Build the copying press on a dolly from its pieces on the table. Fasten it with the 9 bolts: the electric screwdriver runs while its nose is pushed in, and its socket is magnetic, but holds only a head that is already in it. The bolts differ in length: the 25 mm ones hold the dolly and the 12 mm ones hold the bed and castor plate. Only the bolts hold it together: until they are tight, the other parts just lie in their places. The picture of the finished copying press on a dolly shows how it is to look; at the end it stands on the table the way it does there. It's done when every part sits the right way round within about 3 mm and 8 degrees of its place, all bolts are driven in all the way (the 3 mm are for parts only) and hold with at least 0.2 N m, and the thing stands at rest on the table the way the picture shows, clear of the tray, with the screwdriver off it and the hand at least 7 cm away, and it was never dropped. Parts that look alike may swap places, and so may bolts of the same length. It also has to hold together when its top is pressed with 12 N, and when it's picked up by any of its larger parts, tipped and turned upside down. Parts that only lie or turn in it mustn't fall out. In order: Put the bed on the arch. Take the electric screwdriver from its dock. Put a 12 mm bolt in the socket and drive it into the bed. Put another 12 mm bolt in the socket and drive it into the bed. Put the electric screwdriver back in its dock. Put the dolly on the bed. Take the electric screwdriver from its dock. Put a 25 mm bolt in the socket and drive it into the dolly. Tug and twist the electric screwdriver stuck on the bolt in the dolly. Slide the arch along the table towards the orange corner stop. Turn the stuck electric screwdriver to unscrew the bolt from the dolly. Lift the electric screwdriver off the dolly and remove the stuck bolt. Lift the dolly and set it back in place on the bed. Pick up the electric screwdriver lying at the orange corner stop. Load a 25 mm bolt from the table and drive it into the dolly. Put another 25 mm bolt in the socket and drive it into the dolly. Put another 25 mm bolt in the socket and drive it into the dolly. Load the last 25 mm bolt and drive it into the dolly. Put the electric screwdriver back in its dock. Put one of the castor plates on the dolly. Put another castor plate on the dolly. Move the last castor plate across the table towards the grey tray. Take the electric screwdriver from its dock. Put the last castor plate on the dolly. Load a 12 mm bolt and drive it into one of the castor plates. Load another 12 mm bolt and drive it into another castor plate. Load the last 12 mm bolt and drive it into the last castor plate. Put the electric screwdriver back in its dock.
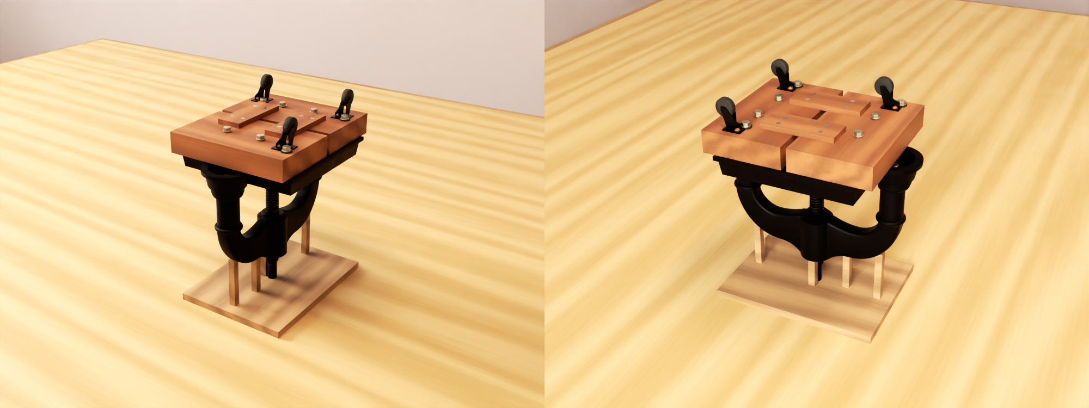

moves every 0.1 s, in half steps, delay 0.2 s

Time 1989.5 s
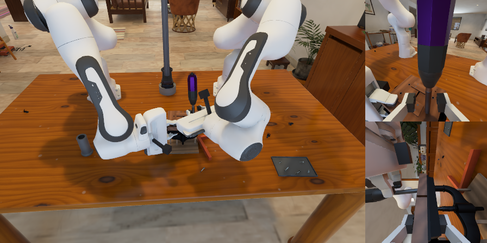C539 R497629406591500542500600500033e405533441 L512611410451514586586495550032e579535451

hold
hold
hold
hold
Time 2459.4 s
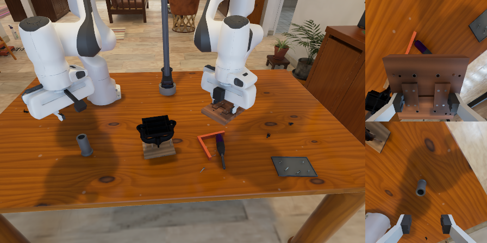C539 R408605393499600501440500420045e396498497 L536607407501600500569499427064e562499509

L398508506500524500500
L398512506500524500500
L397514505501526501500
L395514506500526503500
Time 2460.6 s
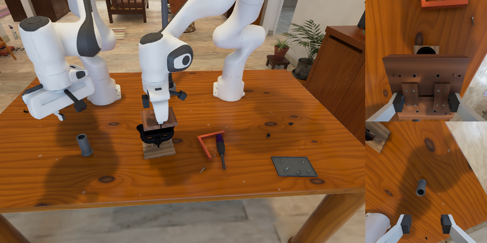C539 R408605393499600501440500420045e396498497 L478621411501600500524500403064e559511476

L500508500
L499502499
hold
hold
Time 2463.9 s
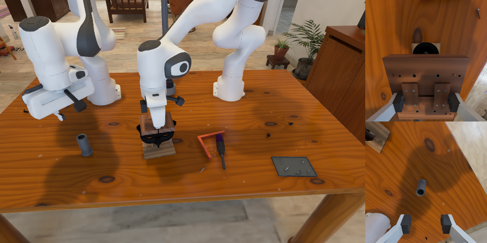C539 R408605393499600501440500420045e396498497 L477626411501600499523499403064e558514472

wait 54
L500502500500500500514
L500502500500500500511
hold
L501500499
L500500500
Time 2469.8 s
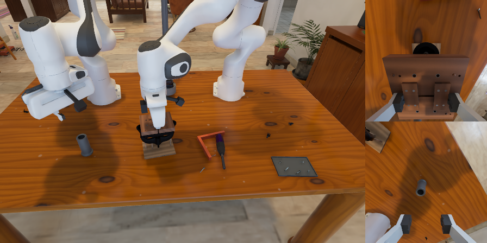C539 R408605393499600501440500420045e396498497 L477626411501600500523499403065e558514472

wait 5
L500498500
L500494500
L501488499500502500500
L506484497500506500500
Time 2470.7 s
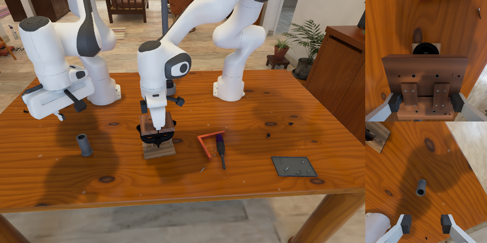C539 R408605393499600501440500420045e396498497 L477626411501600500523499403075e558514472

L513478499500510500491
L521474498500518500500
L528474500500524500500
L538484501500528500491
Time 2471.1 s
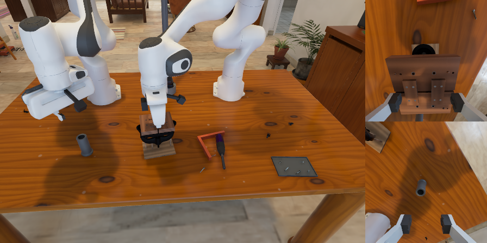C539 R408605393500600501440500420045e396498497 L478622410501600500518499402075e559512474

L544492501500532500491
L548500500501534499492
L549504498501534499500
L548508497500534500500
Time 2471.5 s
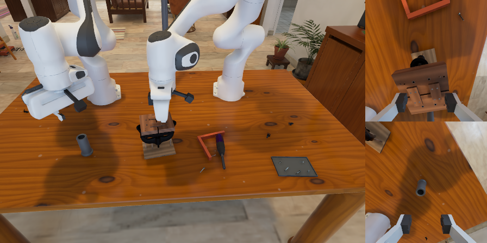C539 R408605393500600501440500420045e396498497 L486618410500600499497499400057e563508480

L549510495500532500500
L549512498500532500500
L551514500501534499500
L549516498500534500500
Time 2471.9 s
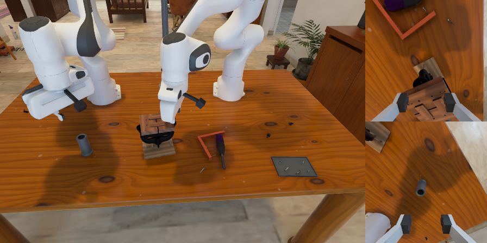C539 R408605393500600501440500420045e396498497 L497620410500600499471499404054e566506483

L548518500500532500500
L550520501501532499500
L548520500501534499500
L547520498500534500500
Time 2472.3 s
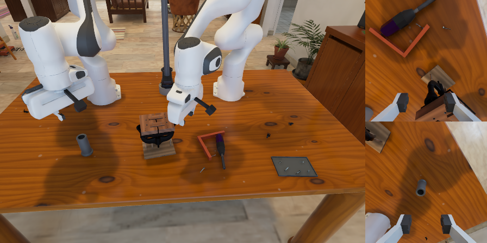C539 R408605393500600501440500420045e396498497 L507623410500600499447499415054e569505485

L547520498500532500500
L547520498500532500500
L545520500500534500500
L544522501500534500500
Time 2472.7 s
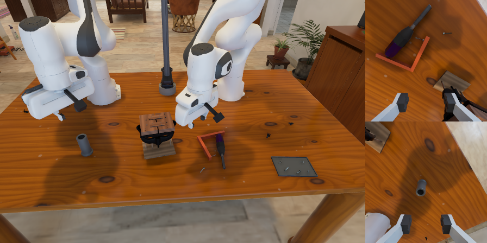C539 R408605393500600501440500420045e396498497 L518627409500600499427500431054e572505485

L542524500500532500500e530508487
L545526500501532499500
L545528497500534500500
L542530497500534500500
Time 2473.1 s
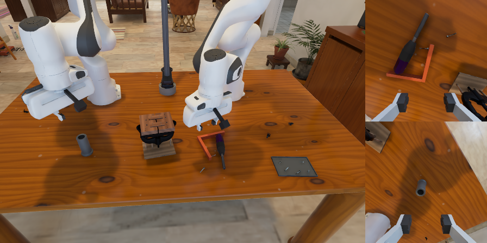C539 R408605393500600501440500420045e396498497 L529633409500600499411500455054e579507483

L542532500500532500500
L535532501500532500500
L531534503500530500500
L524538501500528500500
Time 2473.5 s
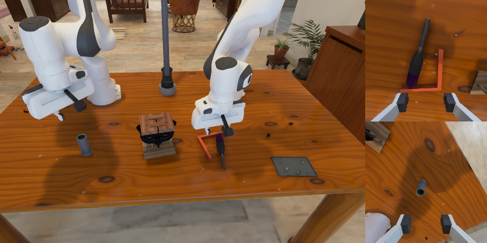C539 R408605393500600501440500420045e396498497 L537639409500600499403500477054e583509480

L517538500500522500500
L511532500500516500500
L506524500500510500500
L503516500
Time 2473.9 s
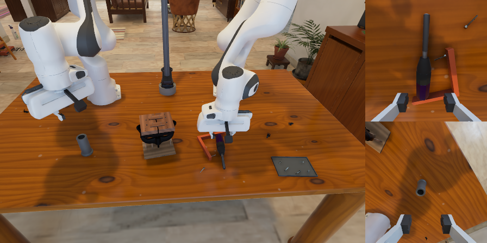C539 R408605393499600501440500420045e396498497 L542647409499600500400499500054e589514473

L500510500
hold
hold
hold
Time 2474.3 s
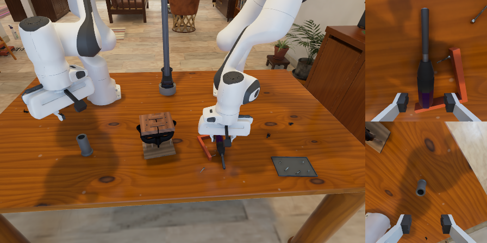C539 R408605393499600501440500420045e396498497 L543651409499600500400499503054e590516472

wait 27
L500502500
L500508500
L500516500
L500526500
L500534500
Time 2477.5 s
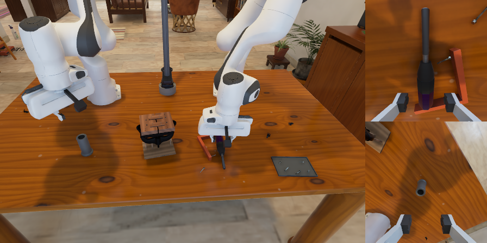C539 R408605393499600501440500420045e396498497 L543652409499600500400500502054e590517470

L501538501
L501534501
L500524500
L500512500
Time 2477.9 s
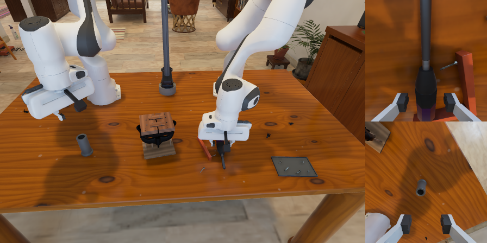C539 R408605393499600501440500420045e396498497 L543658409499600500400499503054e590520466

L499504501
L500502500
hold
L500500500500500500491
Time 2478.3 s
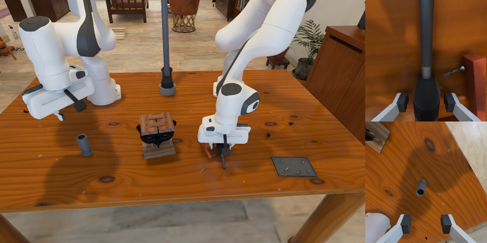C539 R408605393499600501440500420045e396498497 L543661409499600500400499503054e590523464

hold
hold
L500500500500500500491
hold
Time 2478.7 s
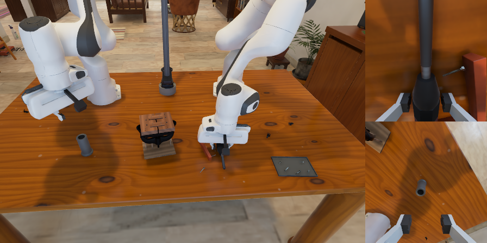C539 R408605393499600501440500420045e396498497 L543662409499600500400499503045e590523463

L500500500500500500491
hold
L500500500500500500491
hold
